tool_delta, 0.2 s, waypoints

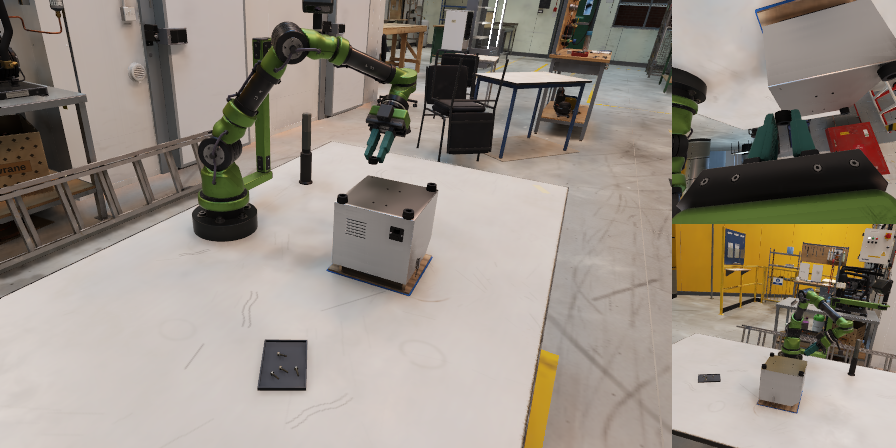R 109 327 1041, -33 71 -62, 88 0 -47, 22. Camera 563, 2 45 90, 100 -5 0

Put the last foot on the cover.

R521501518500500500495
